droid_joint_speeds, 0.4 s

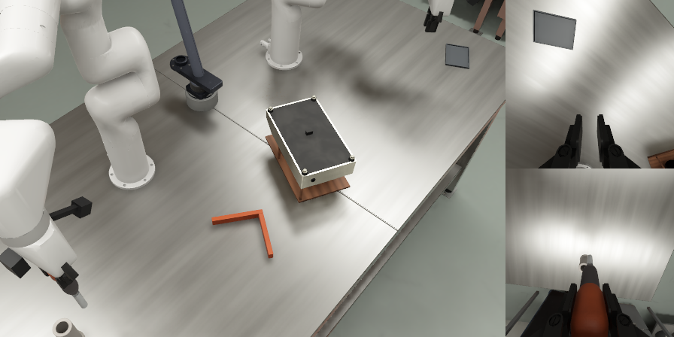R joints -13 -9 -35 115 -5 73 35, 344 -664 284, 0 2 -100, 99 15 0, 34. L joints -114 60 106 122 -57 86 49, 430 559 200, 0 0 -100, 61 -79 0, 20. Camera 857 -725 1065, -41 46 -79, 74 67 0

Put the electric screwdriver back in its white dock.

[-0.11, 0.35, -0.17, 0.04, 0.22, -0.35, -0.30, 1.00, 0.00, 0.00, 0.00, 0.00, 0.00, 0.00, 0.00, 0.77]
